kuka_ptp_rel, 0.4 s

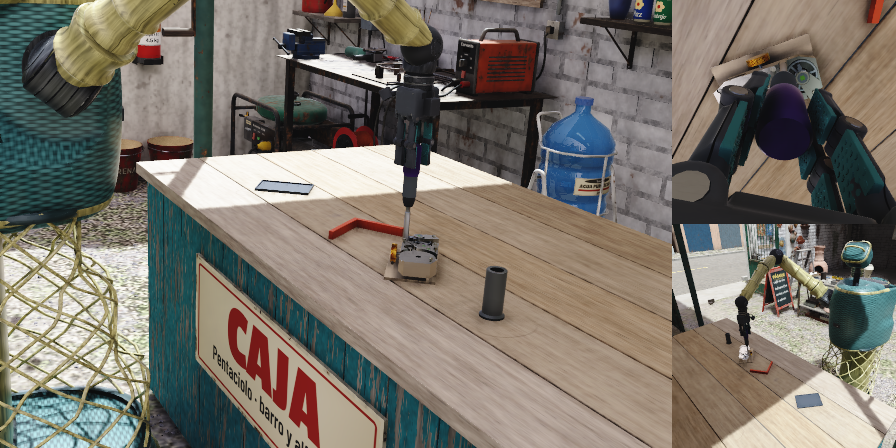R joints 141 35 20 99 -48 -58 88, 760 -352 230, 0 0 -100, 89 46 0, 35. Torso joints 589. Base. Camera -15 -1999 643, 33 89 -30, 94 -33 6

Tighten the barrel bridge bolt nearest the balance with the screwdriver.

PTP_REL {A1 2.03, A2 0.88, A3 -0.47, A4 0.23, A5 0.34, A6 -1.65, A7 -0.88}
GRIP(24.9)
